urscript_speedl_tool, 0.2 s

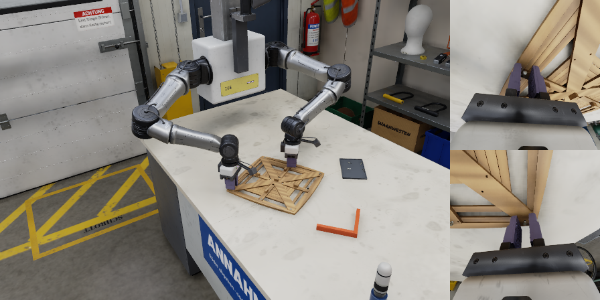R -28 866 1203, 0 100 0, -39 0 -92, 17. L 233 870 1343, 0 100 0, -25 0 -97, 17. Base. Camera 896, -3 51 86, 100 6 0

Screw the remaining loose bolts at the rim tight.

speedl(in_tool([0.003, 0.000, 0.007, 0.04, -0.02, 0.00]), a=5) # right
rq_move(238) # right
speedl(in_tool([-0.004, 0.001, 0.000, 0.00, 0.00, -1.34]), a=5) # left
rq_move(209) # left
set_base([0.000, 0.000, 0.00])
